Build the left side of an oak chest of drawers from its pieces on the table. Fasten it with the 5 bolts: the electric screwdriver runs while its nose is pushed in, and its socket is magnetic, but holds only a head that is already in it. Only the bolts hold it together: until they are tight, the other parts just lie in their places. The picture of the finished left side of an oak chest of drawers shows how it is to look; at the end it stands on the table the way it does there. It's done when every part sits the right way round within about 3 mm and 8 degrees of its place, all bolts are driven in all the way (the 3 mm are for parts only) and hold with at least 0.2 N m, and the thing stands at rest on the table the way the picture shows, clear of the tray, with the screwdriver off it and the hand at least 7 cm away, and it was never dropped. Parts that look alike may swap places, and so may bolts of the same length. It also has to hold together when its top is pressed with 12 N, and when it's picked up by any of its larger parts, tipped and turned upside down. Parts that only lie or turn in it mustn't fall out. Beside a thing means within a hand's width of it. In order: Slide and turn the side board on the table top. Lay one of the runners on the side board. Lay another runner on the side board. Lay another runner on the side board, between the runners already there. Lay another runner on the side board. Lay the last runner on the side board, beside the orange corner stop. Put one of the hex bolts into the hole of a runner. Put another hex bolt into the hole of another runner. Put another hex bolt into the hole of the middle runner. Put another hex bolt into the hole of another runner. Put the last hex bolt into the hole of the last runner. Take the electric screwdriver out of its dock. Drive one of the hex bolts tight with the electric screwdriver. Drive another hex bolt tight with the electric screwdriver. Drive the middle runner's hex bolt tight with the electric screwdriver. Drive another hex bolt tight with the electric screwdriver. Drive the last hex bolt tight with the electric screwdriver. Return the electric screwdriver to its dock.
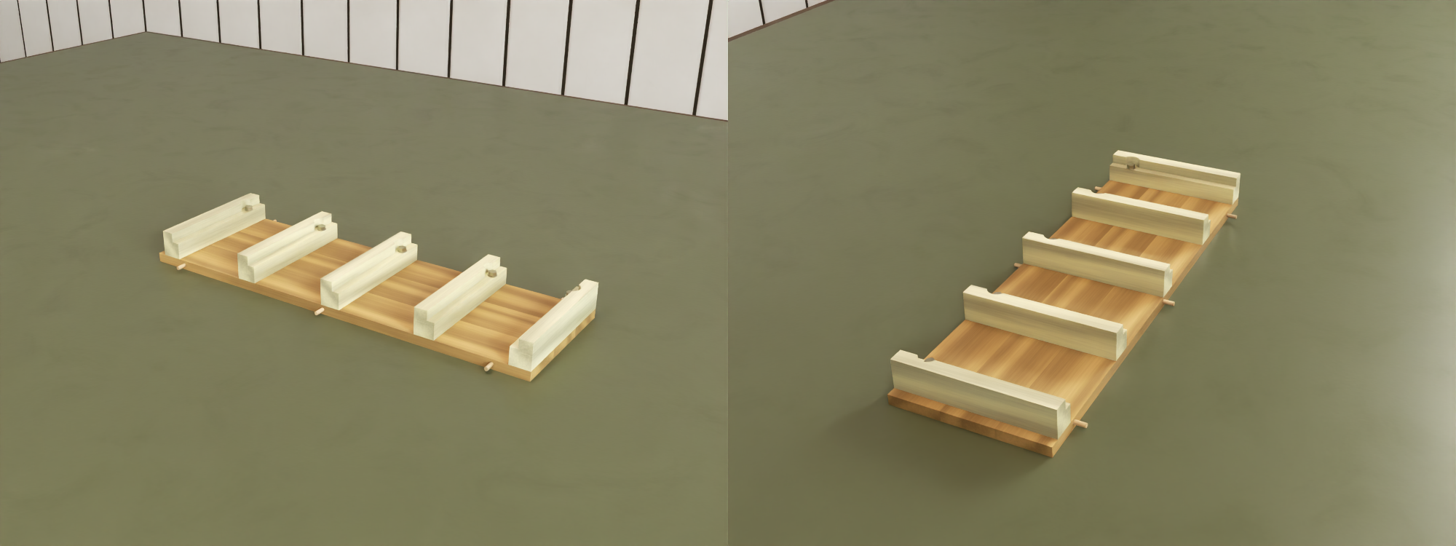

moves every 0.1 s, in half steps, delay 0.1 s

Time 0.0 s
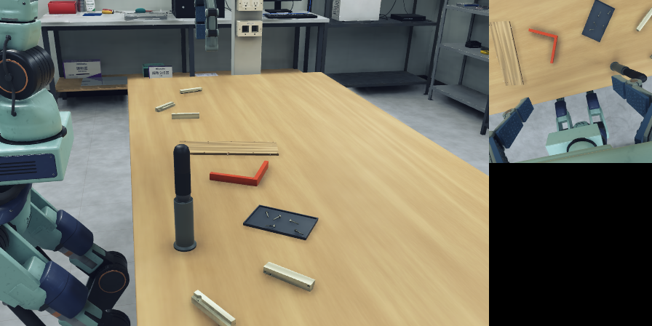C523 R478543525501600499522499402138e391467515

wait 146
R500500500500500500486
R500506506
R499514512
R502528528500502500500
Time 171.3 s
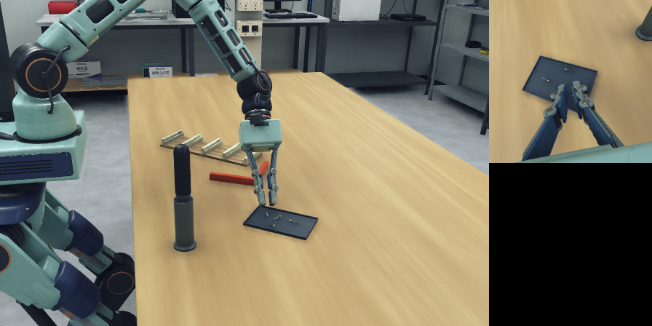C523 R515626504511576436401501484012e450504554

hold
hold
hold
R502504500
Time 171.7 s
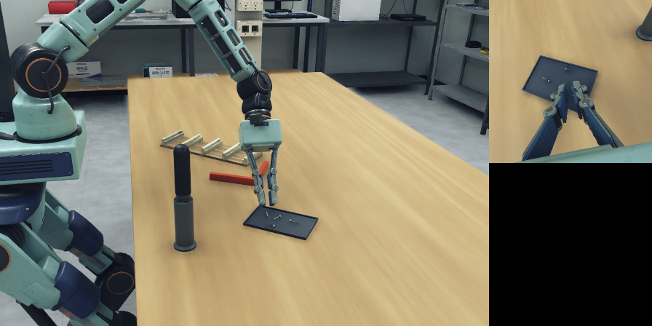C523 R515626504511576436401500484012e450504554

R502512498
R502520496
R502522496500498500500
R500518498
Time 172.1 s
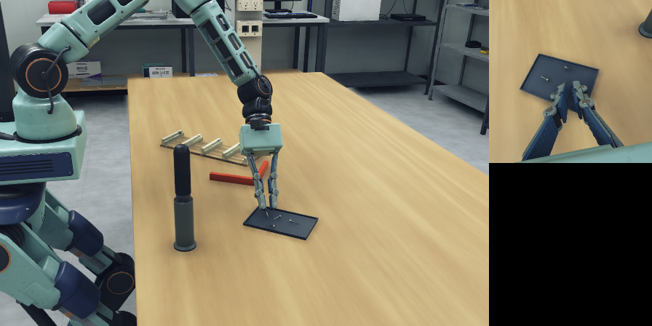C523 R515629503511576436401500483012e451506554

R498510500
R500506502
hold
hold
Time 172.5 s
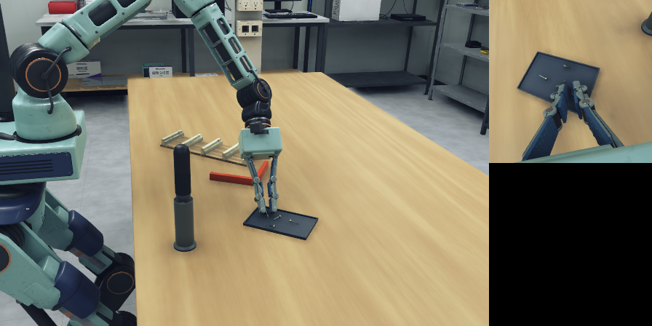C523 R515631503511576436401500483012e452508555

R500504502502500500494
R500504502502500500494
R500504502500500500495
R502500502
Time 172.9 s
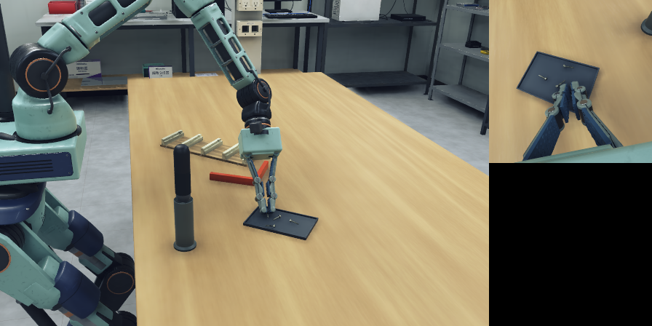C523 R515631503511576436401500483006e452508555

hold
hold
R500504500
hold
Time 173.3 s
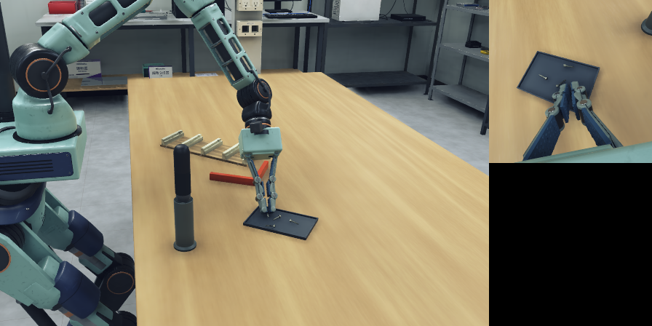C523 R515631503511576436401500483006e452508555

hold
hold
hold
hold
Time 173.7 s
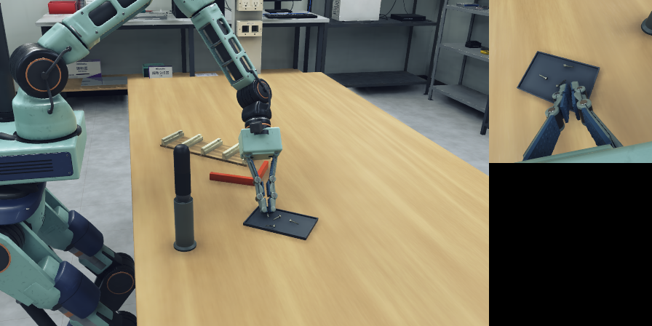C523 R515631503511576436401500483006e452508555

hold
hold
hold
hold
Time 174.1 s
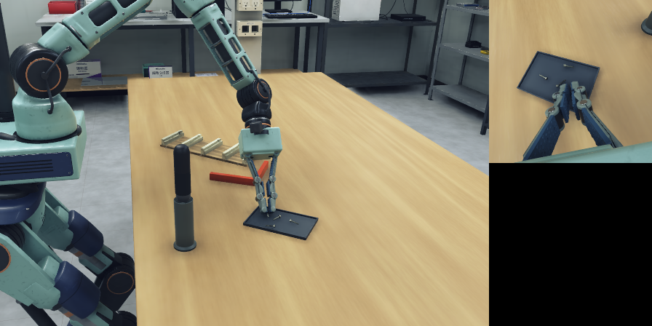C523 R515631503511576436401500483006e452508555

hold
hold
hold
hold
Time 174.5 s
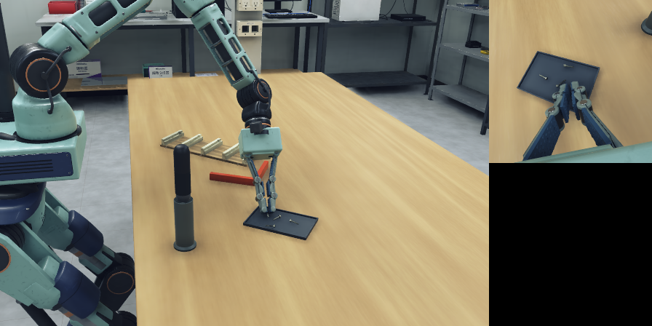C523 R515631503511576436401500483006e452508555

hold
hold
hold
hold
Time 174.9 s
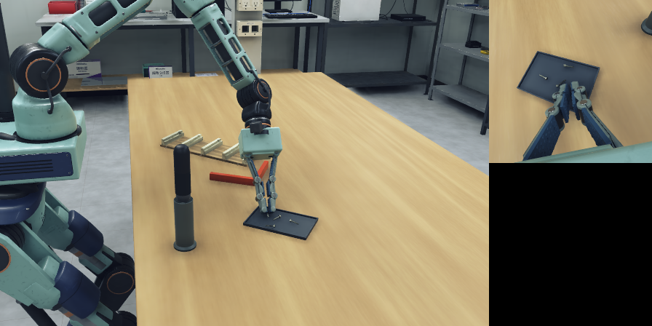C523 R515631503511576436401500483006e452508555

hold
hold
hold
hold
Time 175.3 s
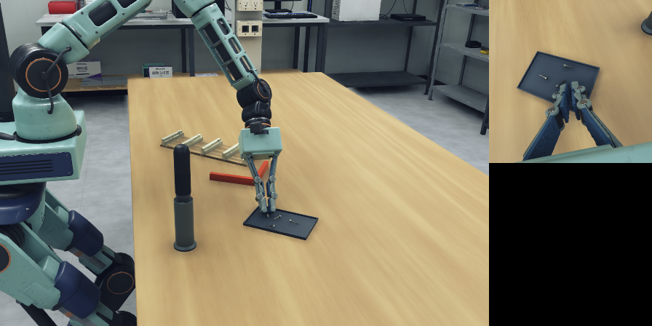C523 R515631503511576436401500483006e452508555

hold
hold
hold
hold
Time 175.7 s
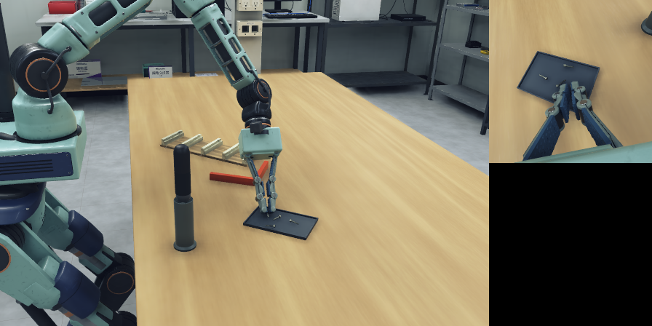C523 R515631503511576436401500483006e452508555

hold
hold
hold
hold
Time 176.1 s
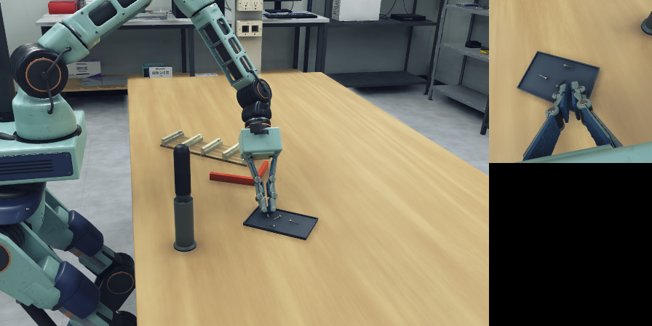C523 R515631503511576436401500483006e452508555

hold
hold
hold
hold
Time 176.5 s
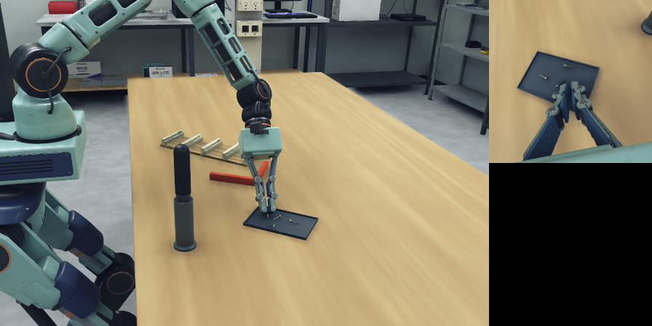C523 R515631503511576436401500483006e452508555

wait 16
R500500500
R500490500
R498474506504498500500e487472483
R492454523510494501500
R483446545518490503500
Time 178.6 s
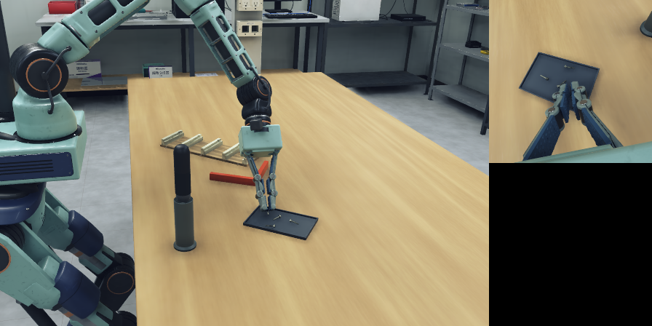C523 R515628504512577437402501482006e451505554

R473462572528484506500
R465482592535480511500
R463494599537476513500
R464498604537476513500
